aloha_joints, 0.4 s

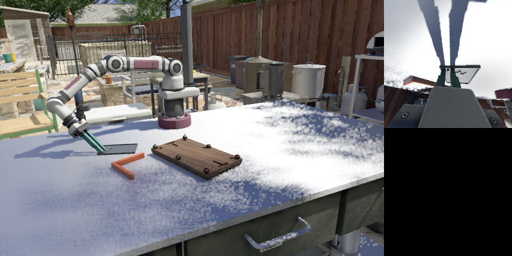R joints 75 76 48 -6 106 2, 219 -393 18, 33 56 -76, -86 50 0, 11. Camera 1343 -471 444, -88 37 -31, 40 92 -3
[1.316, 1.330, 0.831, -0.110, 1.858, 0.035, 0.14]

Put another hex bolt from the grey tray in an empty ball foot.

[1.317, 1.320, 0.839, -0.110, 1.859, 0.035, 0.00]
